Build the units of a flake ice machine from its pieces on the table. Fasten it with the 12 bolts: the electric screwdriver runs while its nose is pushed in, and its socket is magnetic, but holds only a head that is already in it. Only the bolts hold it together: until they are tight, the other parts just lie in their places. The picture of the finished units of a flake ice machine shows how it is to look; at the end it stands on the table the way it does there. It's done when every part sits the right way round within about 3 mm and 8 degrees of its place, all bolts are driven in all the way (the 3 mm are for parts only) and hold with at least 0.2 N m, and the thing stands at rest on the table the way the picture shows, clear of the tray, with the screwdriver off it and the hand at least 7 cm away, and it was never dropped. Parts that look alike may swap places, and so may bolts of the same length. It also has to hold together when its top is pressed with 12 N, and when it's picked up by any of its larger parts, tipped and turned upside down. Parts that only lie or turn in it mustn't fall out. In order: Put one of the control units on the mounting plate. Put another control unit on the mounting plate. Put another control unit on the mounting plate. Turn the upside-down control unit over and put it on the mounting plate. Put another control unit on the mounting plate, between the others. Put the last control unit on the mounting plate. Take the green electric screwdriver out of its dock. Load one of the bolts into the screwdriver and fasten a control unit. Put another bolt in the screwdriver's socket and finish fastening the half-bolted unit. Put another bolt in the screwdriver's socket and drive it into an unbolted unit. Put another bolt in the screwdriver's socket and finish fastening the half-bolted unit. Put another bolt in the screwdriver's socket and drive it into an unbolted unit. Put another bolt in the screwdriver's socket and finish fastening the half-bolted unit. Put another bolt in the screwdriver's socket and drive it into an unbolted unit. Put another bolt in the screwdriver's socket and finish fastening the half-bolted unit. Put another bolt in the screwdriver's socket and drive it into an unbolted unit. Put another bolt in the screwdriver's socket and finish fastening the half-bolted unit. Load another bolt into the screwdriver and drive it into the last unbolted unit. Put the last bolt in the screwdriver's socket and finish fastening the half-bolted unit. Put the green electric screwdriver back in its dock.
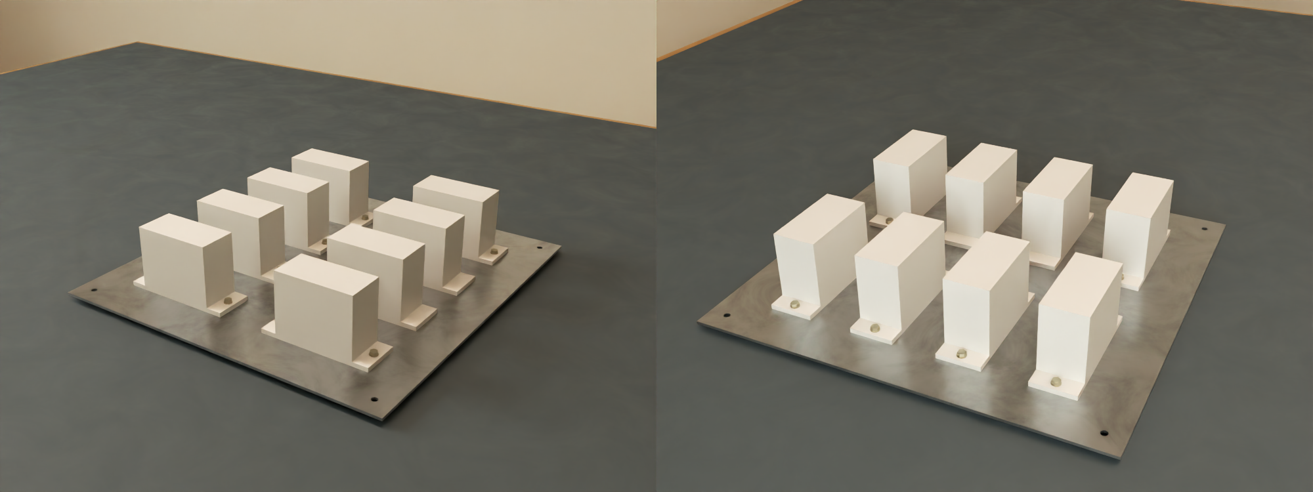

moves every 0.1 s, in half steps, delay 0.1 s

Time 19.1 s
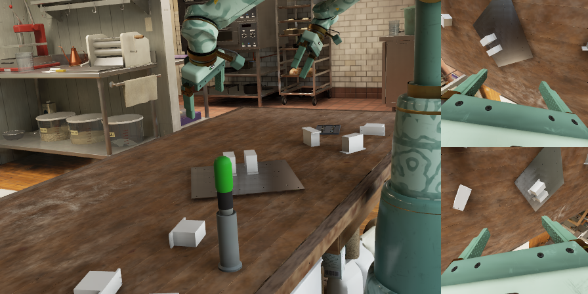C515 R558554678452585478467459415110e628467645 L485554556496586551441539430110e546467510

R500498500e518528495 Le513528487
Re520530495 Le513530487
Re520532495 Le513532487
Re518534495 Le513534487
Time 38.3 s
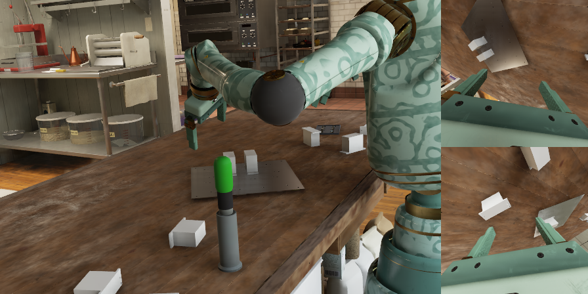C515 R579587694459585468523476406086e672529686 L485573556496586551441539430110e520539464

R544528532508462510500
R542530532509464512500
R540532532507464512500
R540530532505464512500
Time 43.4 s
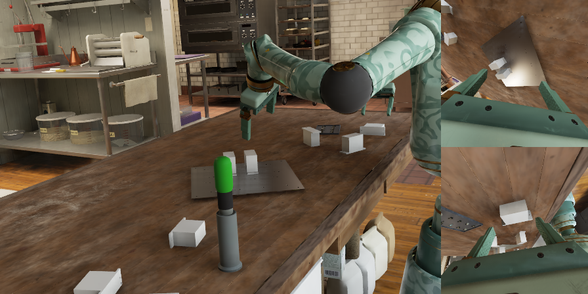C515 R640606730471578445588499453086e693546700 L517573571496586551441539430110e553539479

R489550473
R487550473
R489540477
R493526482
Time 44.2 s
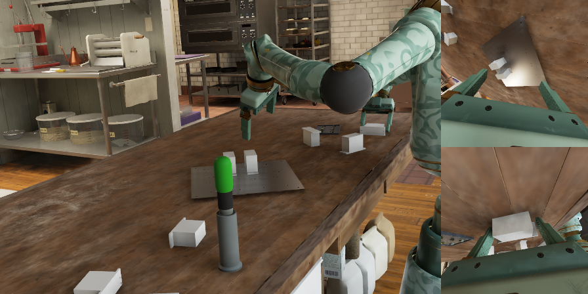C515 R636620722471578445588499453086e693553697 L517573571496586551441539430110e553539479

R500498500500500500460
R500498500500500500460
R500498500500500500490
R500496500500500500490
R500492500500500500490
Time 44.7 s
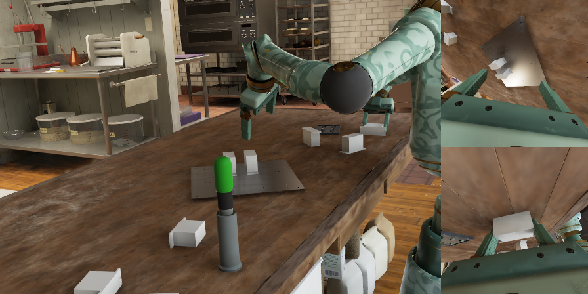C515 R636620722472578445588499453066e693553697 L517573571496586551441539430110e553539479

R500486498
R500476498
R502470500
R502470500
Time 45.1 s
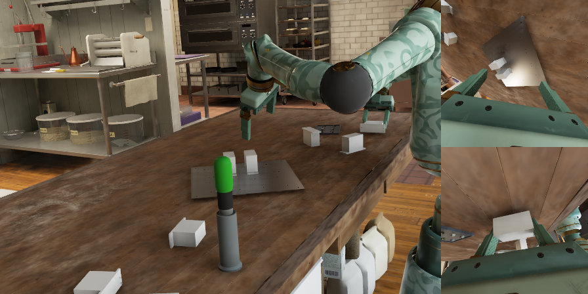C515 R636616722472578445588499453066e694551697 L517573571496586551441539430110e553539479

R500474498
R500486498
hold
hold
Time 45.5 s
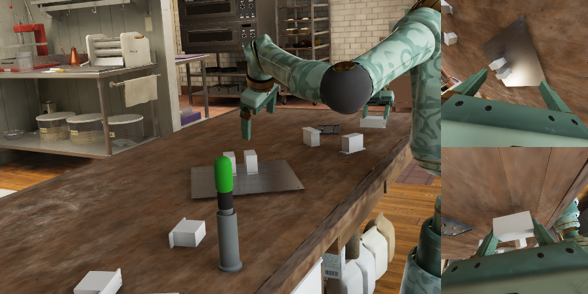C515 R636612722472578445588499453066e696548698 L517573571496586551441539430110e553539479

R500498500
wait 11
R498492496502496500500 L500506500
R492478490506492498500 L496520500498500500500
R481470481512484495500 L494528498492498500500
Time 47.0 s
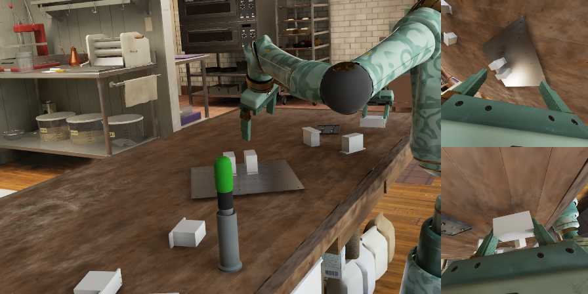C515 R635610721474580446589499455066e697547699 L517575571496586551441539429110e553540479

R471470469516476493500 L496528494482494503500
R462472462518472493500 L498528494474492505500
R456476458520470493500 L496528496470492505500
R452480456522468495500 L494526496468492506500
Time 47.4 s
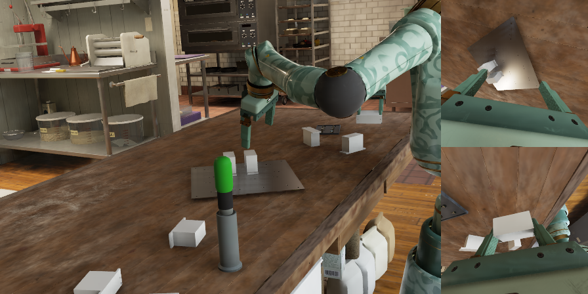C515 R629606715486587452596499471066e696545700 L516581570492592538443527422110e551541482

R450480456522468497500 L494524494468492504500
R452484456520470497500 L496522494472494503500
R454488456520470499500 L498516494476496505500
R454492456522470501500 L498512496482496505500
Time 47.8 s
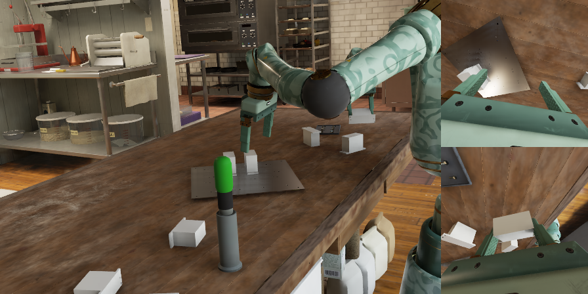C515 R619602705499594465600499493066e690547701 L515586569488598517446508416110e546543491

R454490458522470501500 L498508496486496503500
R454490458522470501500 L500504498492498500500
R456488456522470503500
R456488454522470505500 L502500500
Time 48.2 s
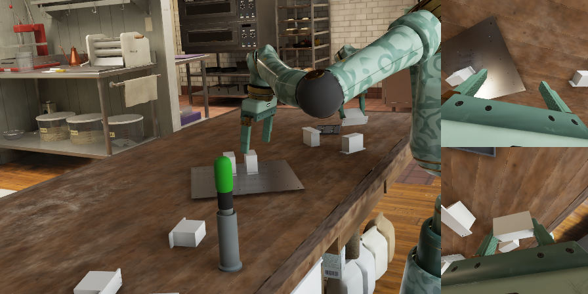C515 R609601697505598482599498516066e681550701 L514587568486599508448500414110e544544495

R452490452522468507500
R448492452520468507500
R446492457520470509500
R446492457520470509500
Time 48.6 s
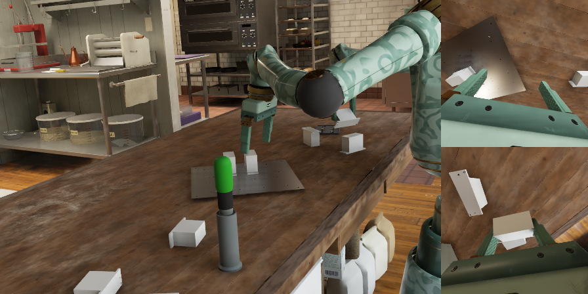C515 R599599687502600499592498538066e671554699 L514588569486599508448500414110e544544495

R448492454519470511500e449526478
R446492457519470513500
R446496459519470513500
R444496459519470513500
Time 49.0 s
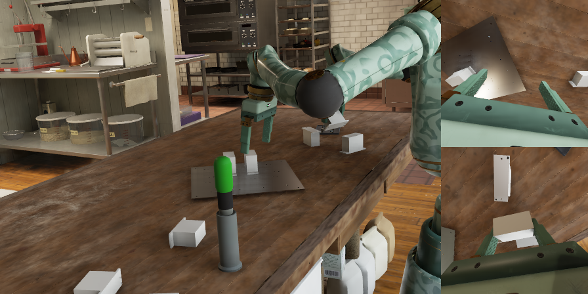C515 R587598678493599513582498557066e660559695 L514588569486599508448500415110e544544495

R442496457517468515500
R444496455515468517500
R446498451515470517500e472532461
R448498450515470519500
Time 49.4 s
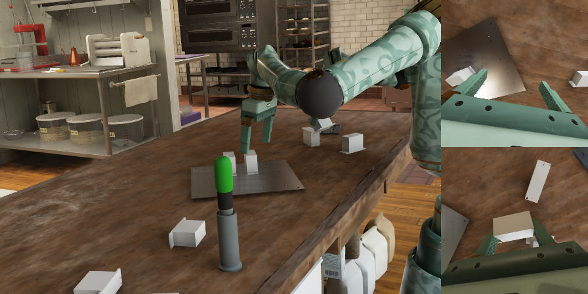C515 R575598669478595522567498575066e651564689 L514588569486599508448500415110e544544495

R446496451513470519500
R446496451511470520500
R446500453511468522500
R446502451511468522500
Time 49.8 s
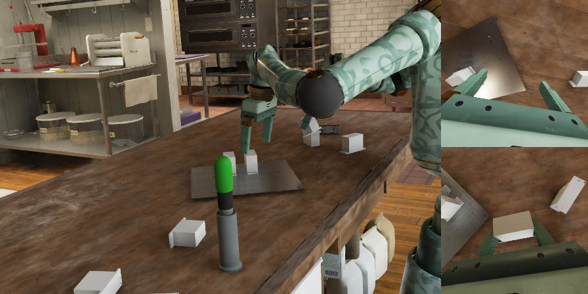C515 R563598658461589524549498587066e645569682 L514588569486599508448500415110e544544495

R445502449509468522500
R443502447507468524500
R445506447505470524500
R445508447503470524500
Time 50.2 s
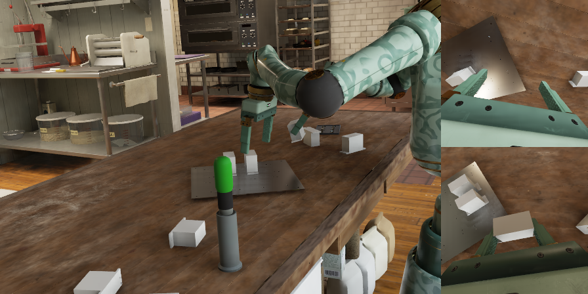C515 R550599648442580519528497596066e641570678 L514588569486599508448500415110e544544495

R445510447503468524500
R447514446501468524500
R451518446501468524500
R453524448499474520500
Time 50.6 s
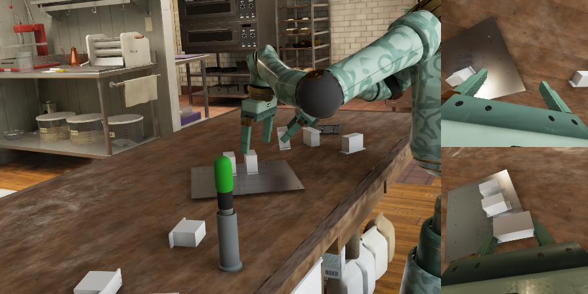C515 R538602636427568506506498600066e638570675 L514588569486599508448500415110e544544495

R454536454499482512500
R462542466498492506500
R479542481
R494530492500500502500
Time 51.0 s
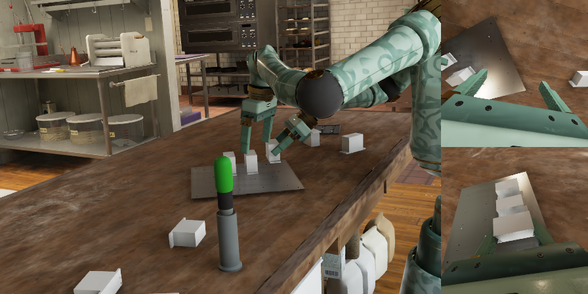C515 R529609627422562497495498600066e633571670 L514588568486599508448500415110e544544495

R500514498
R502504502
hold
hold
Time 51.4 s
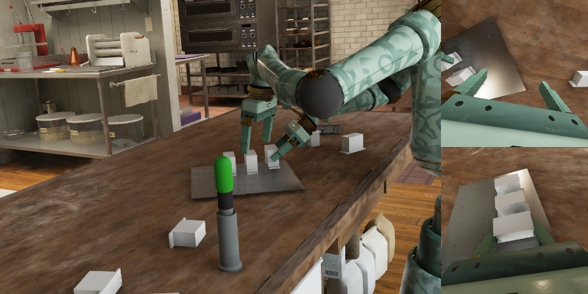C515 R529612627422562497495498600066e633572668 L514588569486599508448500415110e544544495

hold
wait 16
R500502498
R500504498
R500506498
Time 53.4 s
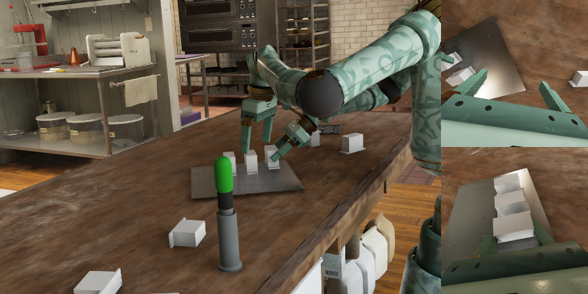C515 R529613627422562497495498600066e633572668 L514588569486599508448500415110e544544495

R502504498
R502504498
R502504500e504506496
hold
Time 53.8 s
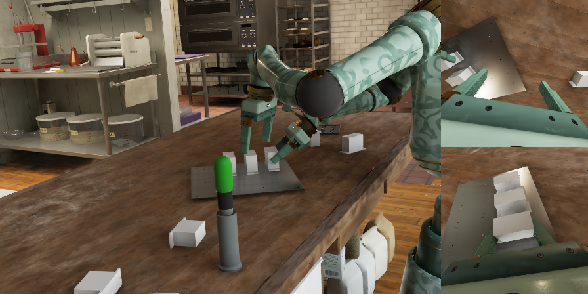C515 R529614626422562497495498600066e633573667 L514588569486599508448500415110e544544495

R502500500
hold
R500500500
R500502500
R500502500
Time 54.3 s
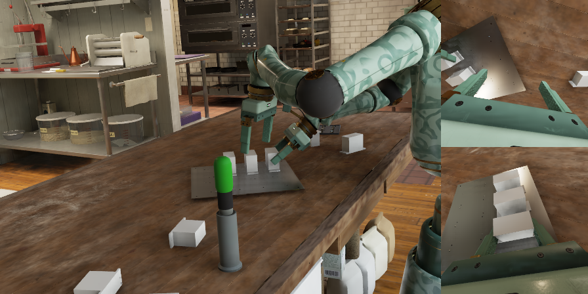C515 R529615627422562497495498600066e633573667 L514588569486599508448500415110e544544495

R500502498
R500502500
R500504500500500500500
hold
R500498500
hold
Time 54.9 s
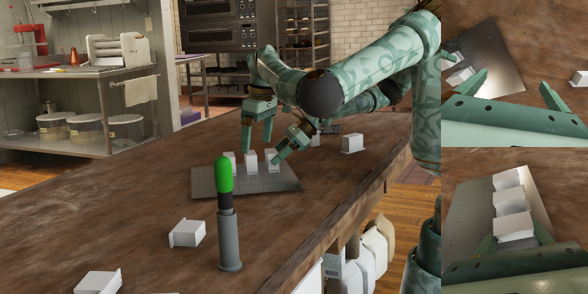C515 R529615627422562497495498600066e633573667 L514587568486599508448500415110e544544495

hold
hold
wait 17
R500500498500500500515
hold
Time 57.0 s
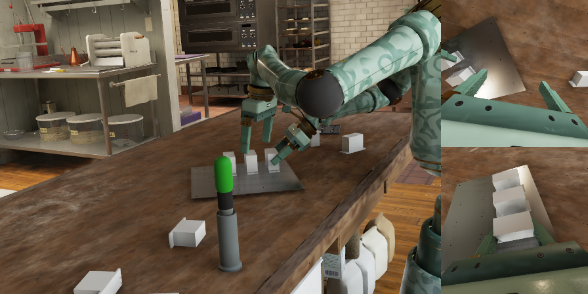C515 R529615627422562497495498600066e633573667 L514588569486599508448500415110e544544495

hold
hold
R502498500
R502484500
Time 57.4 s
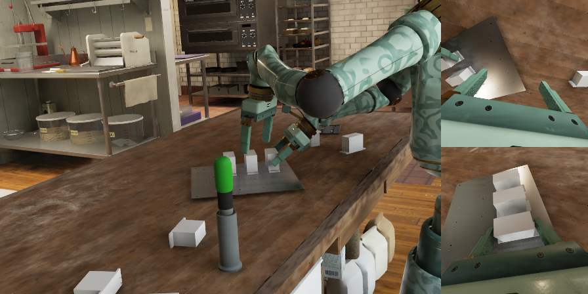C515 R529615626422562497495498600081e633573667 L514588569486599508448500415110e544544495

R502468502
R500456502
R500456502
R500462500
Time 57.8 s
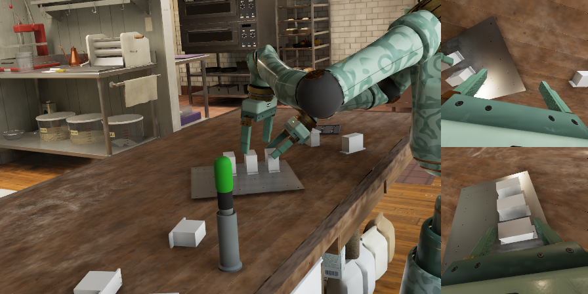C515 R529608627422562497495498600081e633572668 L514588569486599508448500415110e544544495

R500468500
R502480500
hold
hold
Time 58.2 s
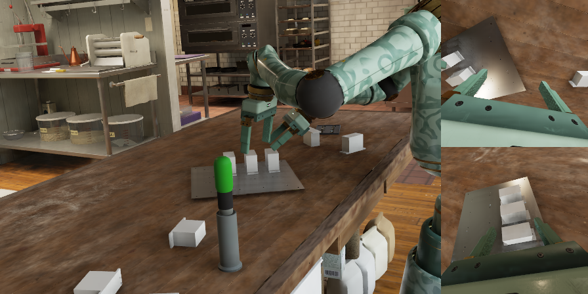C515 R529603627422562497495498600081e632570670 L514588569486599508448500415110e544544495

hold
R500500498
hold
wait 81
R506490510 L496506492
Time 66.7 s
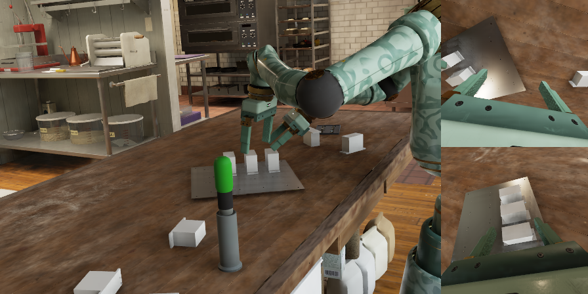C515 R529603627422562497495498600081e632570670 L514588569486599508448500415110e544544495

R515476523500500498500 L489516482498498498500
R530470547500504494500 L487522477494496490500
R543474570501508488500 L489522475489490480500
R554478586501508484500 L491522474487488475500
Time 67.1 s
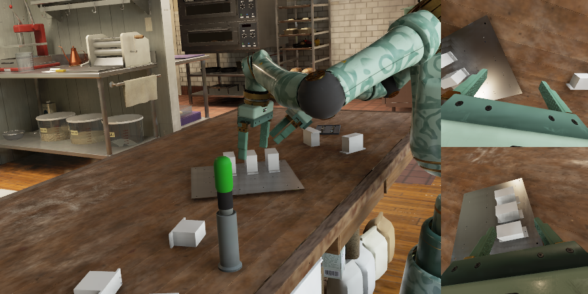C515 R533599634424565499497498600081e634568675 L512591565491599505450500413110e545544494

R560482589499508484500e549474558 L493522474487486473476
R564484589499510484500 L493524474485486471500
R562484591501510482500 L491522474485486471500
R562482593501510482500 L489520477487486471500
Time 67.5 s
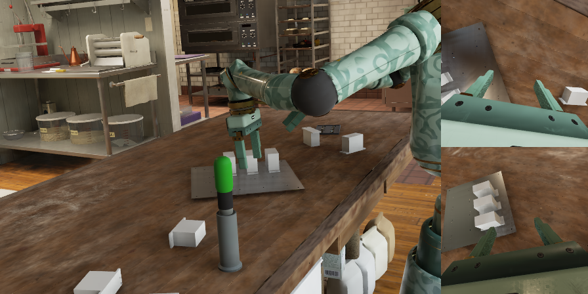C515 R546595652432573503503498600081e644563687 L510597559512599494459500409086e542543499

R564482593499510482500 L489518477489486471500
R567480595499510482500 L491518476489486471500
R569482595499510482500 L491518476489488471500
R570486591497510482500 L489518477491488470500
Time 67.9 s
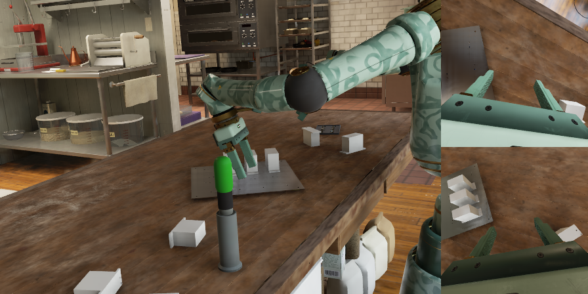C515 R560591672442581508510498599081e656553698 L508601554535593488469500405086e539543507

R572488587497510482500 L491516476493486470500
R566492581497510482500 L495514478493488472500
R556492575497508484500 L495512480493490476500
R539494560497506488500 L495510486495492482500
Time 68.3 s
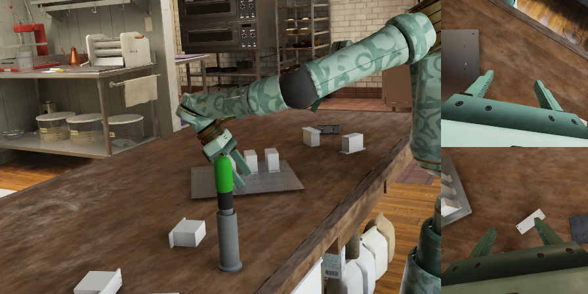C515 R574589690453587510517498599081e669544704 L506604549556582488478500403086e537543518

R528494541500506492500 L498506490495494488500
R517496523 L498502494498498494500
L500500496
R502500502500500498500
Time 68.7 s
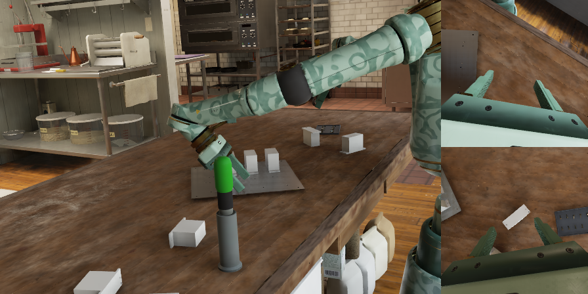C515 R580588697457590511520498598081e674540705 L506606548563577488481500402086e537543528

hold
R500498500
hold
B500501500
B501506500
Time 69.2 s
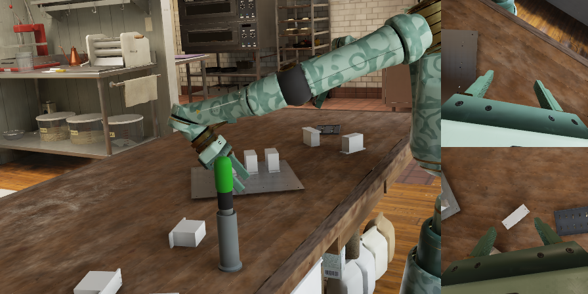C515 R580588698458590510520498598081e674540705 L506606548562577488481500402086e537543528

B503515500
B504524499
B505531499
B506539499
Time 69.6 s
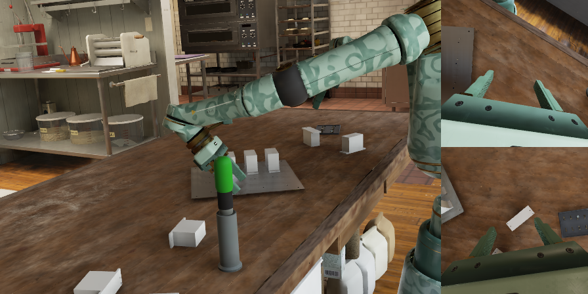C515 R575588692458590510520498598081e668540698 L501606542562577488481500402086e530543521

B508547499
B509553499
B510559499
B511563499
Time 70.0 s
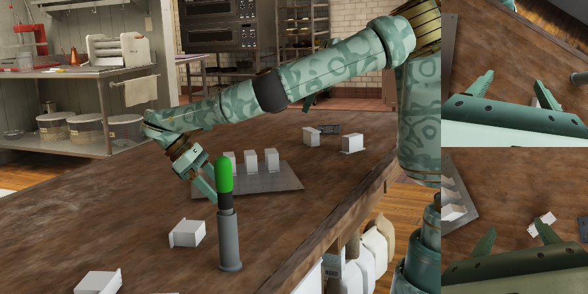C515 R563588679458590510520498598081e658540686 L489606529562577488481500402086e520543509

B511567499
B511570499
B512571499
B512571499
